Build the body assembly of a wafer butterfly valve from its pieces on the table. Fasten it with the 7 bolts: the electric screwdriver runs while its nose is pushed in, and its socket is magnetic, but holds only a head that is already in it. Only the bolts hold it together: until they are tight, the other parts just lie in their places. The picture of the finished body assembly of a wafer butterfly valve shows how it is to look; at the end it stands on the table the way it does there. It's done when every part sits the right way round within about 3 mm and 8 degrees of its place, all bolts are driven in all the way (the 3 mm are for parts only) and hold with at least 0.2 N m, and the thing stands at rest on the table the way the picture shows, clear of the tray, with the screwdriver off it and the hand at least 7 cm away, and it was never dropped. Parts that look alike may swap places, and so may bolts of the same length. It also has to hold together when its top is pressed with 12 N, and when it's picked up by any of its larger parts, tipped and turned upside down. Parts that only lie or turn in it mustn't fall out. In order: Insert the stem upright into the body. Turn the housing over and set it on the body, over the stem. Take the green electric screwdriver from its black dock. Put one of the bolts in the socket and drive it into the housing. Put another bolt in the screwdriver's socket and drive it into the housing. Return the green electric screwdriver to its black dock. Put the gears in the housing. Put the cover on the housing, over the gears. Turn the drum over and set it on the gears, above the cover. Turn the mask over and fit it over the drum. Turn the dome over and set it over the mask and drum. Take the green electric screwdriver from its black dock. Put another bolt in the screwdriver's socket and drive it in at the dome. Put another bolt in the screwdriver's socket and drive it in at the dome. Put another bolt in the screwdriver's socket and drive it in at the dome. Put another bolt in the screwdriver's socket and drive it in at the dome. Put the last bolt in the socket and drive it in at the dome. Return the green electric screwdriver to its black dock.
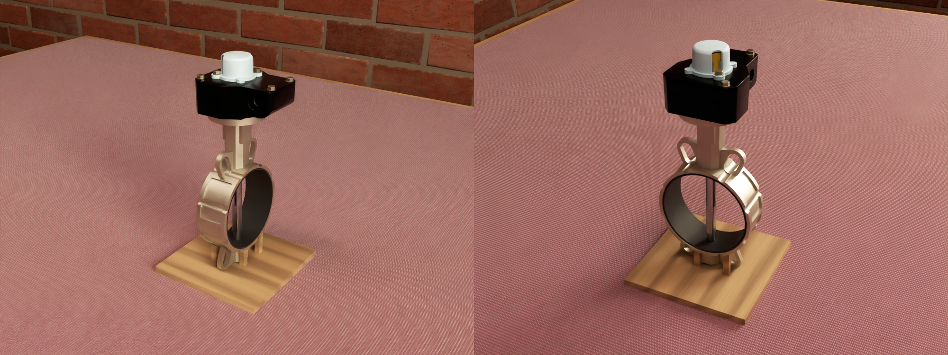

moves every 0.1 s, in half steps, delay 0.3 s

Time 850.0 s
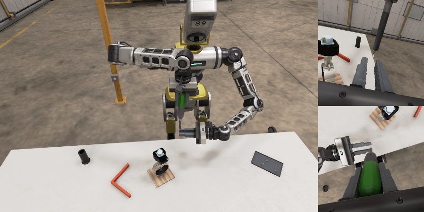C541 R521639412500600499400500503031e453590438 L520686412401508511511500599016e628678454

hold
hold
hold
hold
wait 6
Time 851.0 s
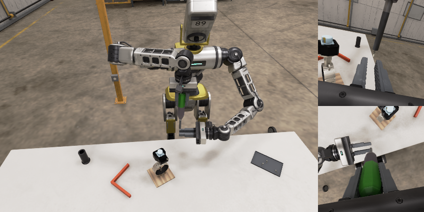C541 R521639412500600499400500503031e453590438 L520686412401508511511500599016e628678454

hold
hold
hold
hold
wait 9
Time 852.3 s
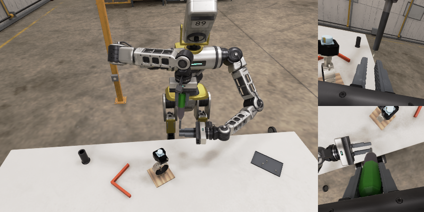C541 R521639412500600499400500503031e453590438 L520686412401508511511500599016e628678454

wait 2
R488496491500504500500 L512500499
R472496476500510500500 L528498497502500499500
R457496462500514500500 L542500496509500496500
R447496455500516500500 L551502495518498491504e538474501
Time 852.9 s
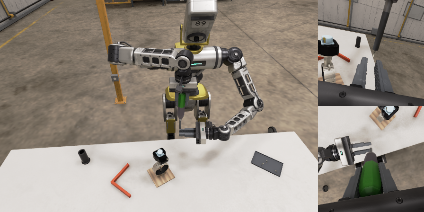C541 R521639412500600499400500503031e453590438 L520686412401508511511500599016e628678454

R439496451498518501500 L554508492531496485500
R434496444498520501500 L554514492542494479500
R431496444500522500500 L553518491551490475500
R434494444500522500500 L553520491554488472500
